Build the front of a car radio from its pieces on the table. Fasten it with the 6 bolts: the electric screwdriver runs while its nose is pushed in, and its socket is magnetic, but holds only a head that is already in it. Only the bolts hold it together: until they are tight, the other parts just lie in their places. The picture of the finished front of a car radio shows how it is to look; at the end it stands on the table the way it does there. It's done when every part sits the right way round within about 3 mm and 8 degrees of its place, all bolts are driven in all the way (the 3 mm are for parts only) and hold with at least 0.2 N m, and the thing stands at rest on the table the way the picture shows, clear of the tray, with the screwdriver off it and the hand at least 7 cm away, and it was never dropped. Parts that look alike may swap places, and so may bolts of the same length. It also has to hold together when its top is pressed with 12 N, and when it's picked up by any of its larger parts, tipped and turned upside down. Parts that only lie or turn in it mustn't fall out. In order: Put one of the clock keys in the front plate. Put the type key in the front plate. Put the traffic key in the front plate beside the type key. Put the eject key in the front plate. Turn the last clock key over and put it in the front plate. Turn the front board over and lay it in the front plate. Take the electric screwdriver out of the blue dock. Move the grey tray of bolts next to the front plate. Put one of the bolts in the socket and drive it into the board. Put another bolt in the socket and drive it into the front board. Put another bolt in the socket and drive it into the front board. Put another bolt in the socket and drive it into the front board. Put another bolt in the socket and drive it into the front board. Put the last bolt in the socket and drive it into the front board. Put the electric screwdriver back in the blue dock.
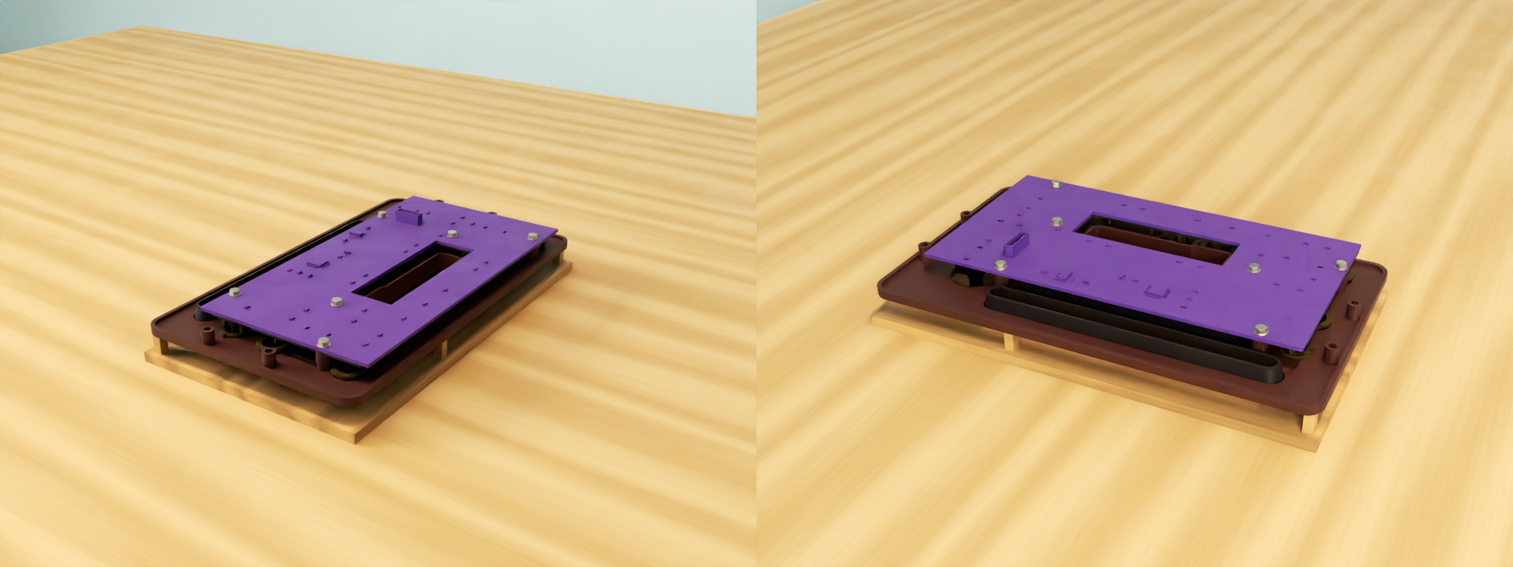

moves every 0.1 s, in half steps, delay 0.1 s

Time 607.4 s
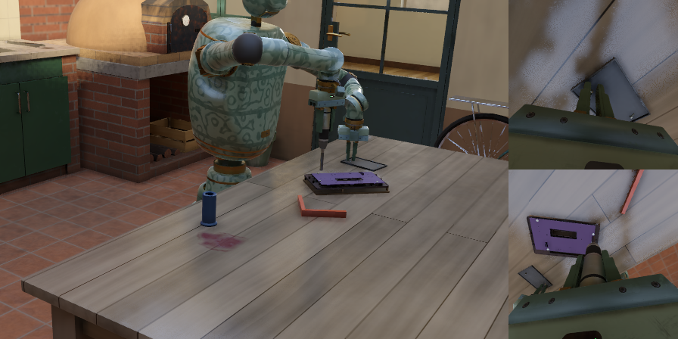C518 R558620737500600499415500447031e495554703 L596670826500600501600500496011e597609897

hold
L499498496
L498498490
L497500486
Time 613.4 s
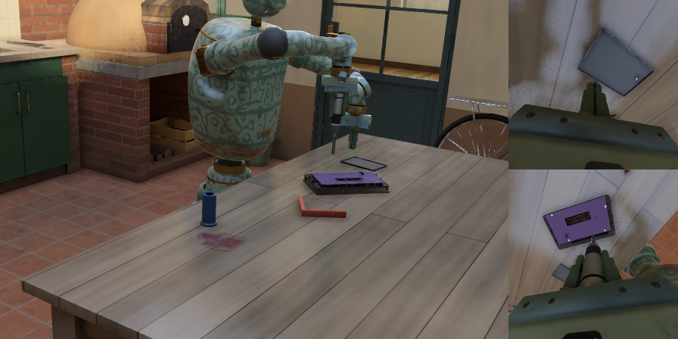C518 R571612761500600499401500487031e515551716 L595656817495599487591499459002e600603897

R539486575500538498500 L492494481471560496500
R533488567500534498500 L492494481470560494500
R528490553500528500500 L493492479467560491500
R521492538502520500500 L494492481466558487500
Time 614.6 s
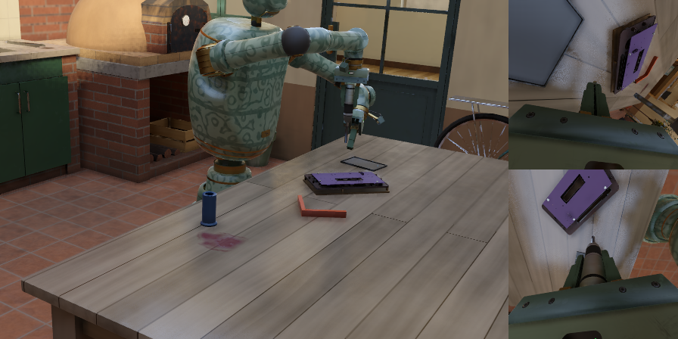C518 R583609784500600499404500526031e530551734 L591652803474574438473433431002e594605909

L494492481458542468500e493506508
L492490483458540466500
L492490483457538464500
L492490483455536463500
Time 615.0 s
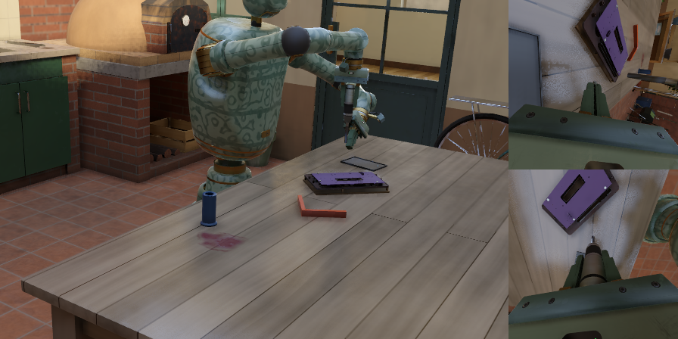C518 R583609784500600499404500526031e530551734 L590650799469560426438429468002e592608910

L494488483455534461500
L494490483454532459500
L492490483454528457500
L493490485453526455500
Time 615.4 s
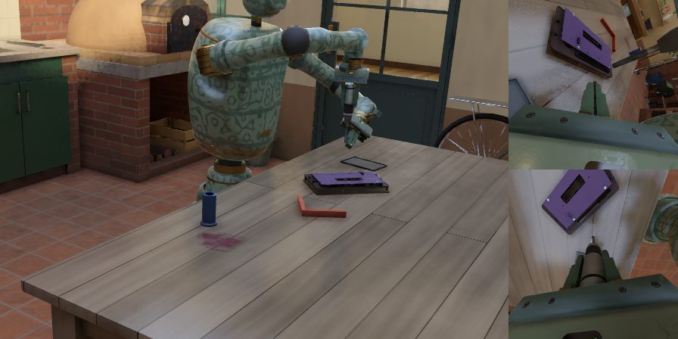C518 R583609784500600499404500526031e530551734 L588648795465543417415448509002e588614910

L493490485456524456500
L492494481459518462500
R500498500 L491498477464514465500
L488500474472510473500
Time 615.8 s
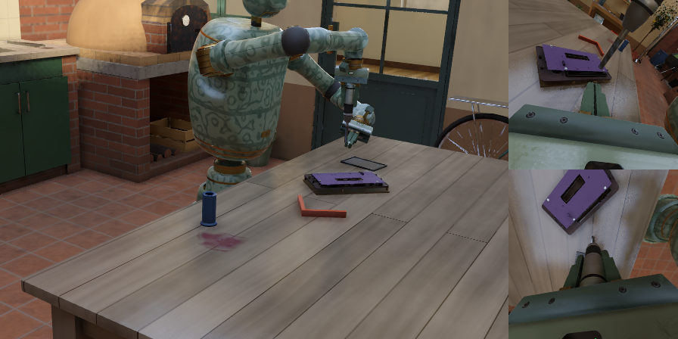C518 R583609784500600499404500526031e530551734 L587646791462527411408484535002e583622907

L488504472482506481500
L489506476492504490500
L489506480497502497500
L493504487
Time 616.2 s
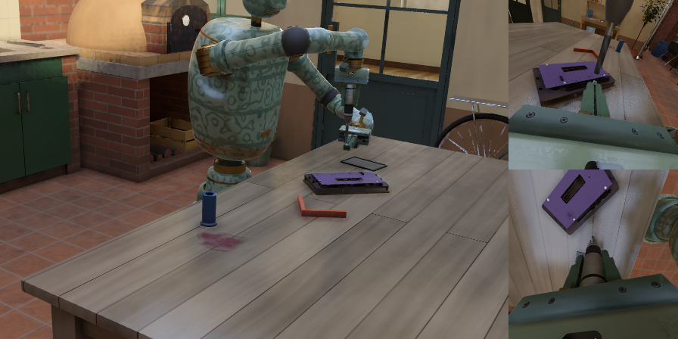C518 R583609784500600499404500526031e530551734 L585647786461521410408499540002e582627902

L497502495
L498500498
hold
hold
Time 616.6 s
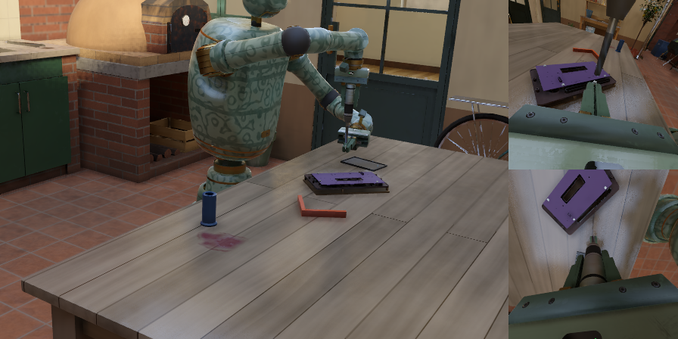C518 R583609784500600499404500526031e530551734 L584648784461521410408499540002e581627901

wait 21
L498496500
L498494498
L499492496
L499486494
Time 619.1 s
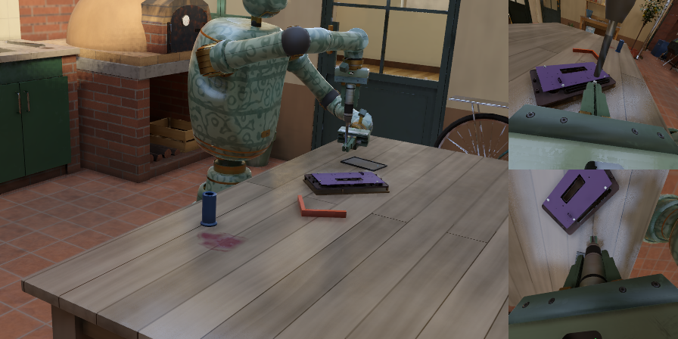C518 R583609784500600499404500526031e530551734 L584647784461521410408499540002e582627901

L497486497
L498490500
R498496500500488500500
R498496500500468500500 L498494500498500500500
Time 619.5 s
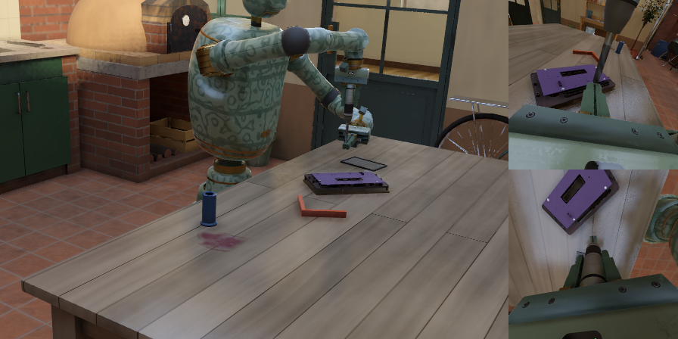C518 R583608784500600499403500523031e530551734 L584645783461521410408500540002e583626901

R498498500500446500500
R498498500500428500500
R498498500500420500500 L498496500
R498498500500416500500 L498498500502500500500
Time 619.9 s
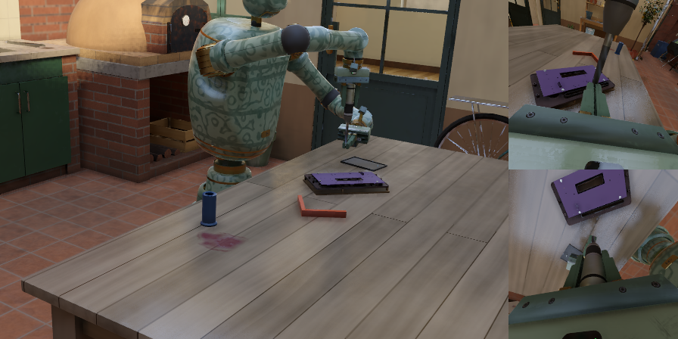C518 R583608784501600499402501479031e530549734 L584644783461520410408500540002e582626901

R498498502500416500500
R498496502500416500500 L498498500500500500500
R498496500500416500500
R498496500500416500500
